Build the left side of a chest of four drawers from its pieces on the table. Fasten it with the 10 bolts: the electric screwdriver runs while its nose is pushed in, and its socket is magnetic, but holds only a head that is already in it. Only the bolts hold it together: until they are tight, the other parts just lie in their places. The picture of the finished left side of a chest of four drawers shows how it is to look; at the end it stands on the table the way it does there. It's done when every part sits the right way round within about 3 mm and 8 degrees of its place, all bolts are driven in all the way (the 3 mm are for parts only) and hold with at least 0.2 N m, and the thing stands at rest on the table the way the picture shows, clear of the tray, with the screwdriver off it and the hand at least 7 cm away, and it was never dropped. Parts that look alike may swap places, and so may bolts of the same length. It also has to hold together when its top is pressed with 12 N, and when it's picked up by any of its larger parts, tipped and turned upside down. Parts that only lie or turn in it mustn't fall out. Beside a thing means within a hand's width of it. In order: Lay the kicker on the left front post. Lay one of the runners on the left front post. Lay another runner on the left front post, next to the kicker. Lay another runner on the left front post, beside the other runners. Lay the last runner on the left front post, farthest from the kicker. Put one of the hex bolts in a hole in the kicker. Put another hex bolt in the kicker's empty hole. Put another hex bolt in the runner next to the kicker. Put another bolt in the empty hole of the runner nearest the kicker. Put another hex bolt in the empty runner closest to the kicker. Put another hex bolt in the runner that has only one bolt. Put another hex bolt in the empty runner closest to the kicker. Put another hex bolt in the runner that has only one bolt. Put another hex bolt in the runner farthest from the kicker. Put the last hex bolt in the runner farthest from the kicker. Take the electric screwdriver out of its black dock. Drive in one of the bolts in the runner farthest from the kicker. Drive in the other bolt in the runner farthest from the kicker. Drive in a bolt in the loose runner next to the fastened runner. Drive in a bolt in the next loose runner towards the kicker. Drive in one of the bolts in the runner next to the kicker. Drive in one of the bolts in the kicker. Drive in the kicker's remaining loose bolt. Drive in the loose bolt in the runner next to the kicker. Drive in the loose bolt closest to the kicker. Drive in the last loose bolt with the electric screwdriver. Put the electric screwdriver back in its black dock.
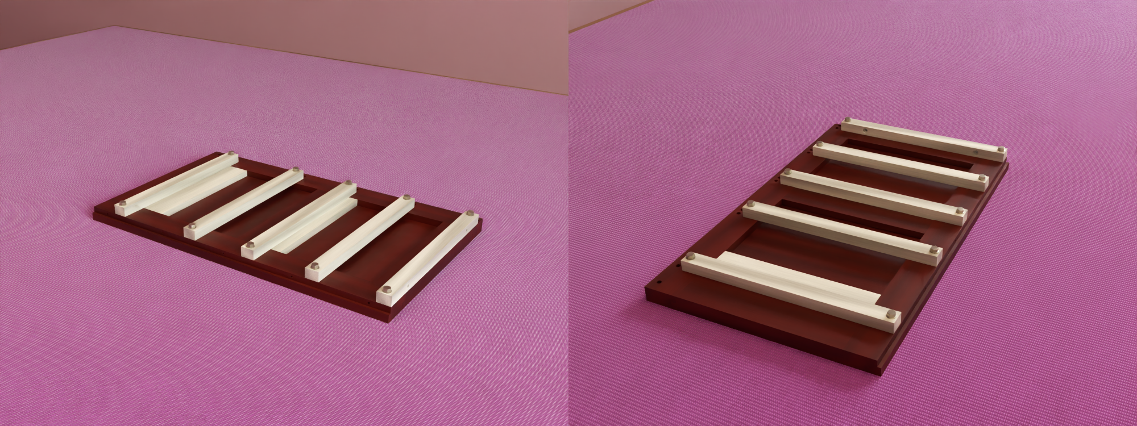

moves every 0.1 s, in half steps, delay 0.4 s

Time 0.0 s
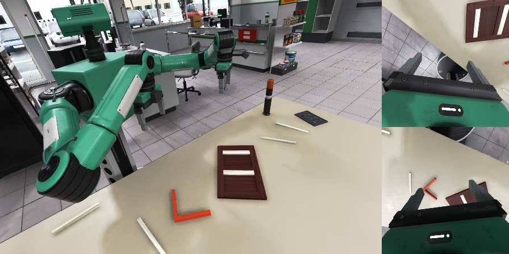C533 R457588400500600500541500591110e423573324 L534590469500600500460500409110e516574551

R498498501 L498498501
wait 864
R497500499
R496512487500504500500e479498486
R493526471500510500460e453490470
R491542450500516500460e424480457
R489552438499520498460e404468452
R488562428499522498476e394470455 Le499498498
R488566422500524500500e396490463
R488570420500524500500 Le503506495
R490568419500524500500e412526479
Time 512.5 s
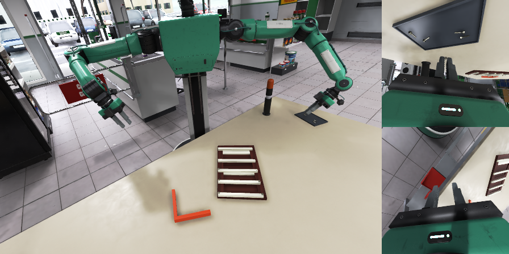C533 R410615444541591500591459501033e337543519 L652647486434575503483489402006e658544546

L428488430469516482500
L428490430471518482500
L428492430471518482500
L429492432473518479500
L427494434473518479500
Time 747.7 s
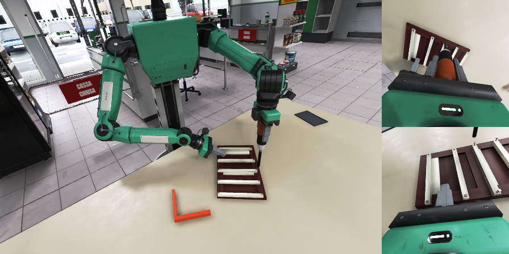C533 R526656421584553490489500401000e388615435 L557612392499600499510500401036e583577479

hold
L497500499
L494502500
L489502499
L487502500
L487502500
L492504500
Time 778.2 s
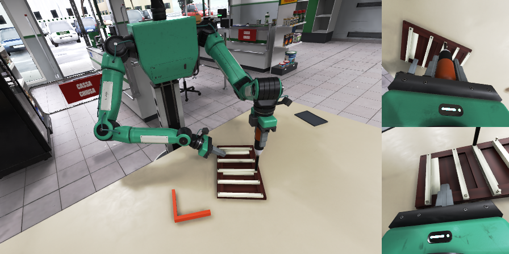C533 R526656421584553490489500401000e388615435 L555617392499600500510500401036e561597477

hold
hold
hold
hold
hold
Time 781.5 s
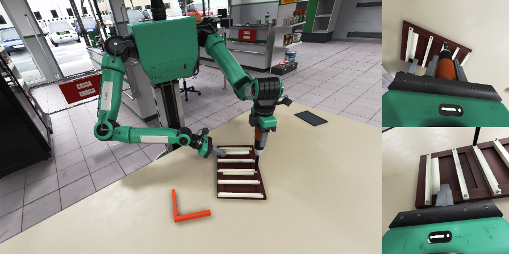C533 R526656421584553490489500401000e388615435 L555617392499600500510500401036e561597477

hold
hold
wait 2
L498494501
L497472499e515484495
L498456486e531456484
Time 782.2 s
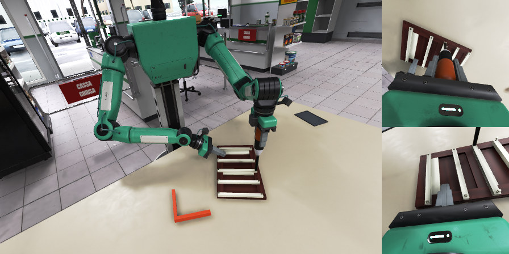C533 R526656421584553490489500401000e388615435 L555617392499600500510500401036e561597477

L499444463e531428465
L501458441e517418455
L502480430
L503502443
L499520469
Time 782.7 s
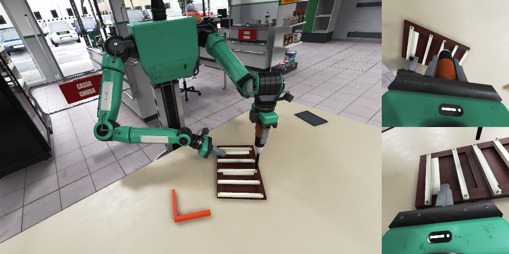C533 R526656421584553490489500401000e388615435 L555611389499600500510500401036e564593476

L499522490
hold
L500500500
hold
hold
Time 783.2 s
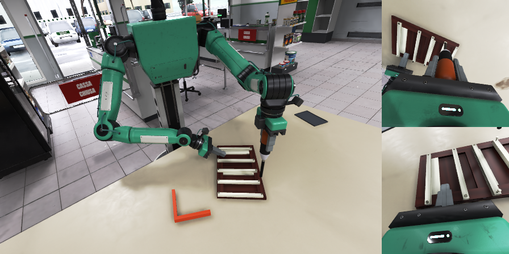C533 R526656421584553490489500401000e388615435 L555611376499600500510500401036e563580466

hold
hold
hold
hold
hold
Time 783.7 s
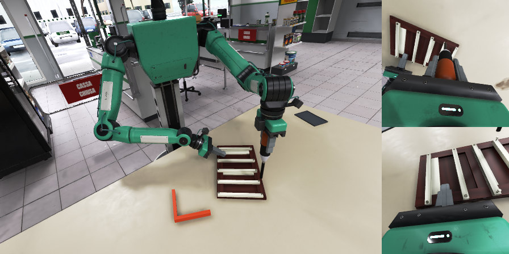C533 R526656421584553490489500401000e388615435 L555611376499600499510500401036e563580466

hold
hold
hold
hold
hold
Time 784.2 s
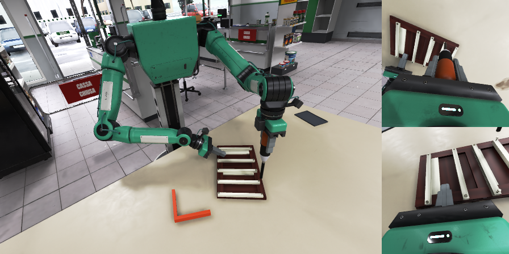C533 R526656421584553490489500401000e388615435 L555611376499600499510500401036e563580466

hold
hold
hold
hold
hold
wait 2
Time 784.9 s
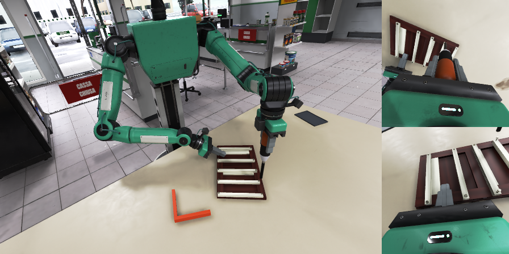C533 R526656421584553490489500401000e388615435 L555611376499600499510500401036e563580466

hold
hold
hold
L496500499
L491502499
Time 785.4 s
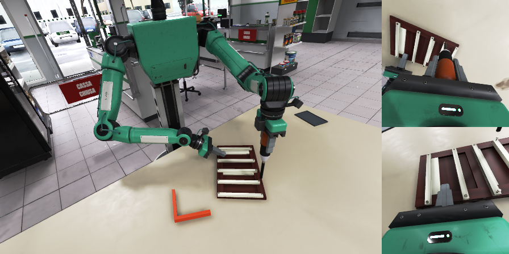C533 R526656421584553490489500401000e388615435 L555611376499600499510500401036e563580466

L489506497
L491506499
L494504500
L497502499
L497504499
hold
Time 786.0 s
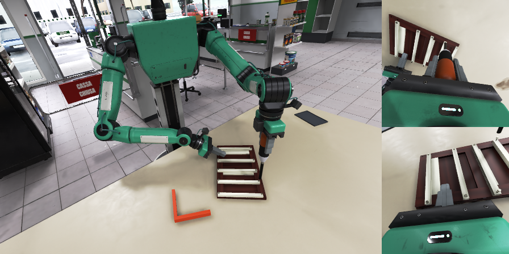C533 R526656421584553490489500401000e388615435 L554612376499600500510500401036e562580466

L498502501
L500500500
L500502500
hold
hold
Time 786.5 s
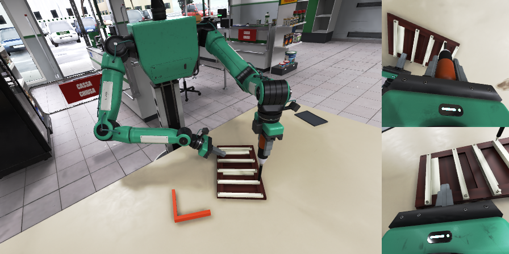C533 R526656421584553490489500401000e388615435 L554614376499600500510500401036e561581466

L500500500
hold
hold
L498498501
hold
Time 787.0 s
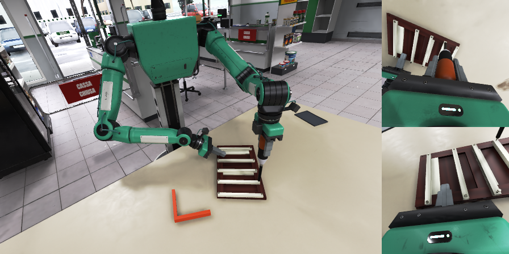C533 R526656421584553490489500401000e388615435 L554614376499600499510500401036e561581466

hold
hold
hold
hold
hold
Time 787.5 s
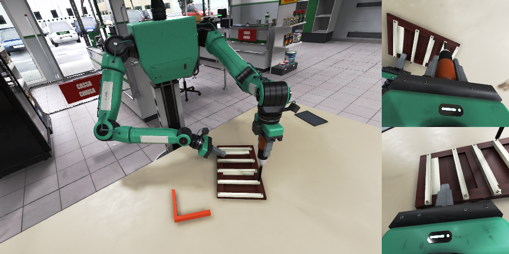C533 R526656421584553490489500401000e388615435 L554615376499600500510500401036e561581466

hold
hold
hold
hold
L500500500
L500504500
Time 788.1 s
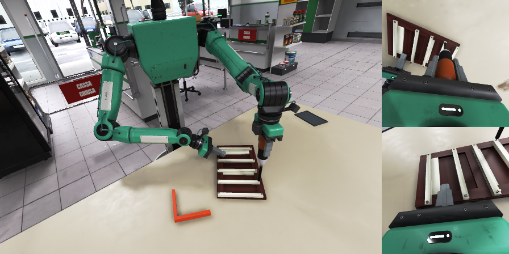C533 R526656421584553490489500401000e388615435 L554615376499600500510500401036e561581466

L498510501
L497512499
hold
hold
L500508500
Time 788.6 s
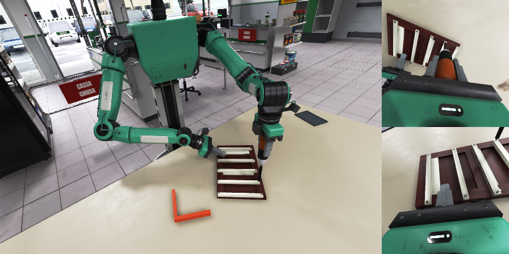C533 R526656421584553490489500401000e388615435 L554615376499600500510500401036e561581466

hold
hold
hold
hold
L498510501
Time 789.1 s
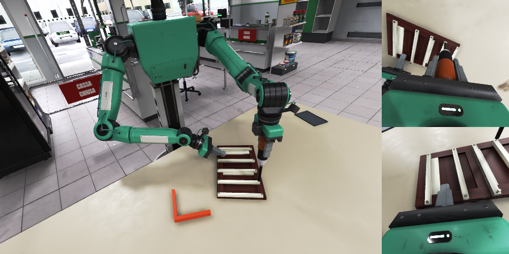C533 R526656421584553490489500401000e388615435 L554616376499600500510500401036e561581466

hold
L500508500
hold
hold
hold
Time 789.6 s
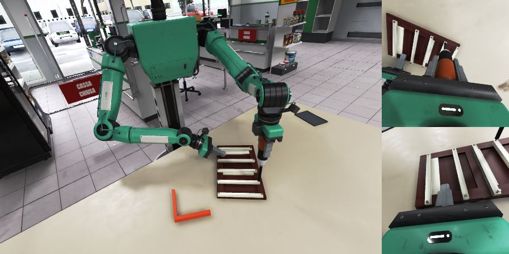C533 R526656421584553490489500401000e388615435 L554616376499600500510500401036e561582466

L497510499
hold
L500508500
hold
L500508500
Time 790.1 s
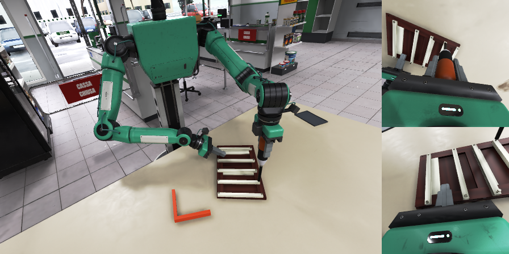C533 R526656421584553490489500401000e388615435 L554616376499600500510500401036e561582466

hold
hold
Le448536493
hold
hold
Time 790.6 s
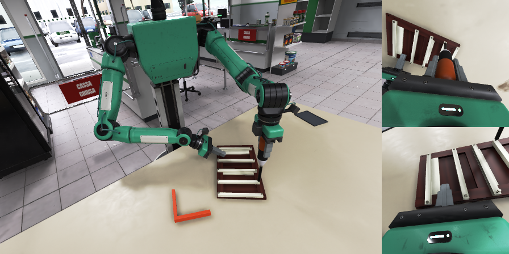C533 R526656421584553490489500401000e388615435 L554616376499600500510500401036e561582466

L500506500
hold
hold
hold
hold
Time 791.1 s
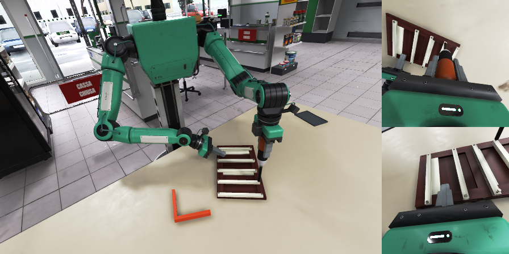C533 R526656421584553490489500401000e388615435 L554616376499600500510500401036e555586466

hold
hold
hold
hold
L498508501
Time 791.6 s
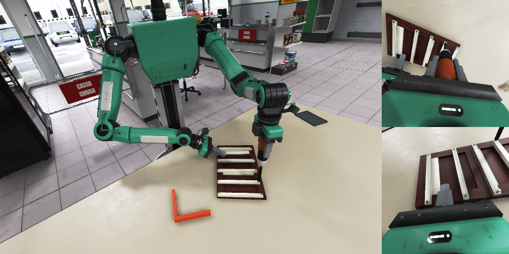C533 R526656421584553490489500401000e388615435 L554616376499600500510500401036e555586466

L498510501
hold
hold
hold
hold
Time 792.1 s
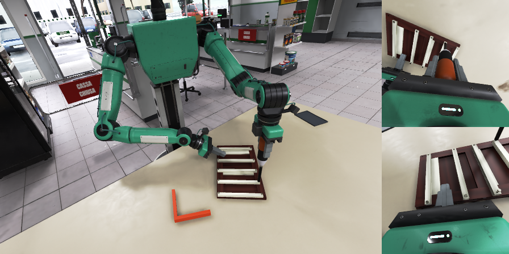C533 R526656421584553490489500401000e388615435 L554616376499600500510500401036e555586466

L500510500
hold
hold
hold
hold
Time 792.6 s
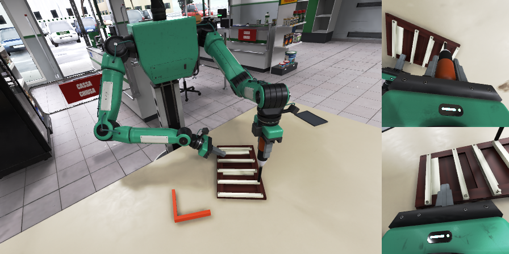C533 R526656421584553490489500401000e388615435 L554617376499600500510500401036e555586466

hold
L498510501
hold
hold
hold
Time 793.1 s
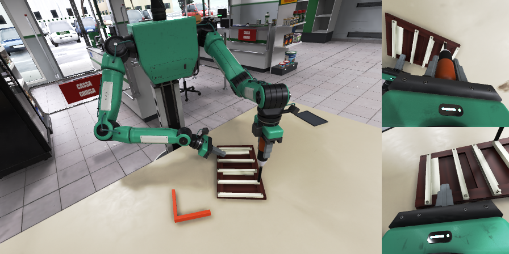C533 R526656421584553490489500401000e388615435 L554617376499600500510500401036e555586466

hold
L500510500
hold
hold
hold
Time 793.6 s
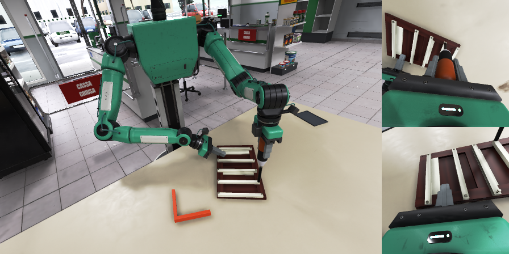C533 R526656421584553490489500401000e388615435 L554617376499600500510500401036e555586466

hold
hold
hold
L500510500
hold
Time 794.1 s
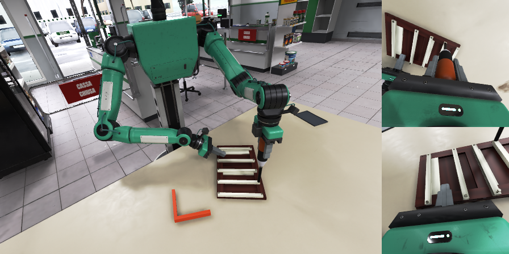C533 R526656421584553490489500401000e388615435 L554617376499600500510500401036e554586466

hold
hold
hold
hold
hold
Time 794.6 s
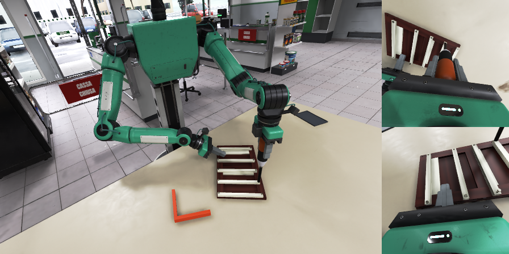C533 R526656421584553490489500401000e388615435 L554617376499600500510500401036e554586466

hold
hold
Le421530489
hold
hold
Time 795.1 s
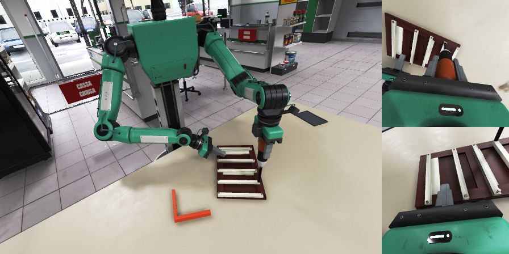C533 R526656421584553490489500401000e388615435 L554617376499600500510500401036e554586466

L500506500
L498492501499498503500
L497468499501492502500
L497456482500480500500
L498448459499470498500
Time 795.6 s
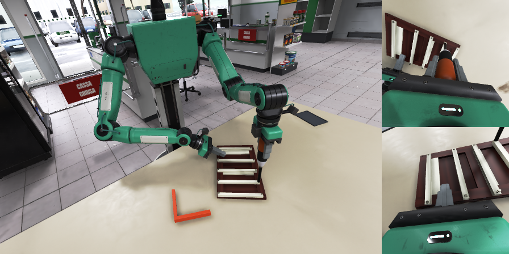C533 R526656421584553490489500401000e388615435 L554617376500600500511500401036e545590464

L498466440499466498500
L502486432499466498500
L502508451499474498500
L499522477497484499500
L500520494497492499500
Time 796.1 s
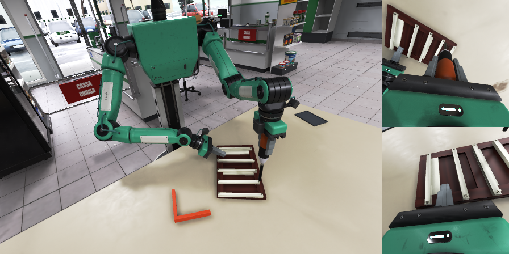C533 R526656421584553490489500401000e388615435 L553609370500600500528500404036e542578457

L502508499
hold
hold
hold
hold
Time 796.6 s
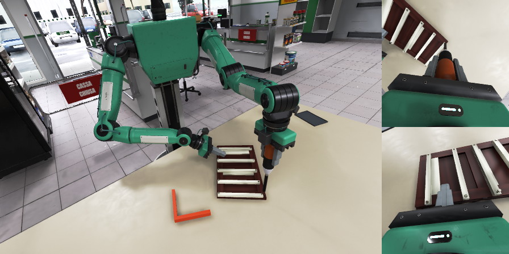C533 R526656421584553490489500401000e388615435 L554612362501600499544499410036e540570453

hold
hold
hold
hold
hold
hold
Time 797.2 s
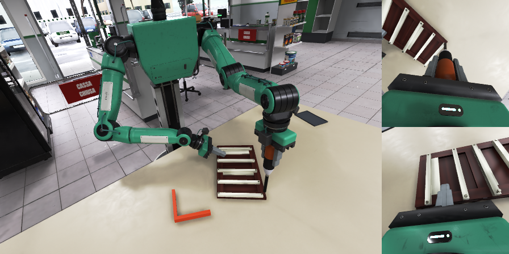C533 R526656421584553490489500401000e388615435 L554612362501600499544499410036e540570453

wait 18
L496498501
L492498500
L489500499
L487502500
L490502501
L494502500
L498502501
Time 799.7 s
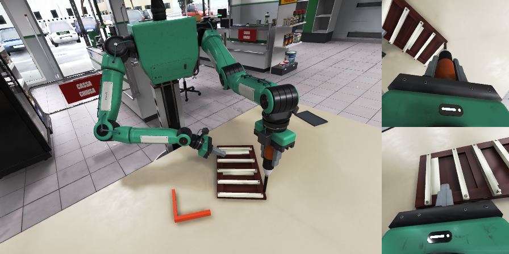C533 R526656421584553490489500401000e388615435 L553612361501600499544499410036e539570453

L501502502
L501502502
L498502501
L498502501
hold
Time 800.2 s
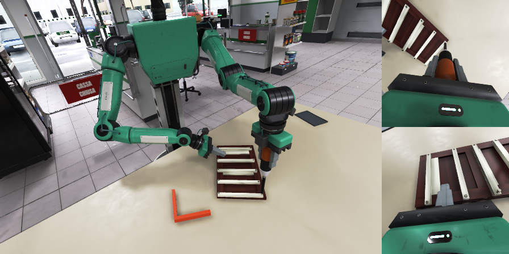C533 R526656421584553490489500401000e388615435 L551613361501600499544499410036e538570453

L501500502
hold
L500498500
hold
hold
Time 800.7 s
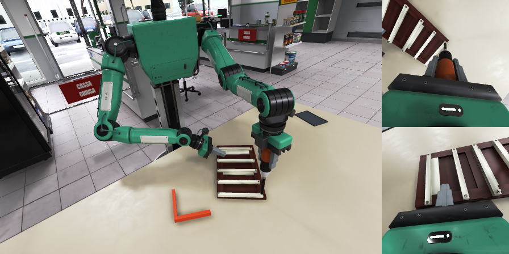C533 R526656421584553490489500401000e388615435 L551614361501600499544499410036e538571453

hold
hold
hold
hold
hold
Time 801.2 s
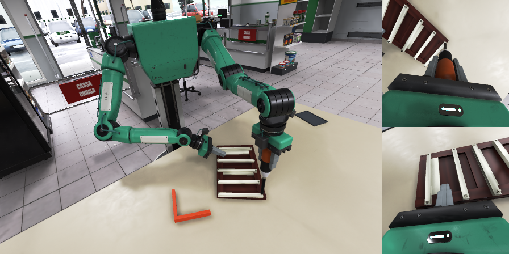C533 R526656421584553490489500401000e388615435 L551614361501600499544499410036e538571453

hold
hold
hold
hold
hold
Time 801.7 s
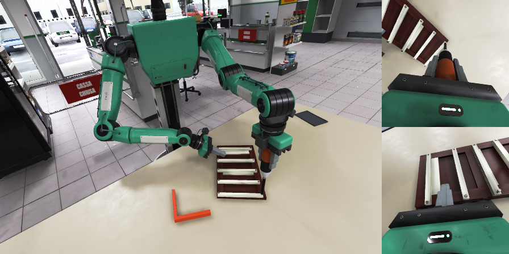C533 R526656421584553490489500401000e388615435 L551614361501600499544499410036e538571453

hold
L498502501
L498506501
L498508501
L500510500
L500510500501500502500
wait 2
L499508503
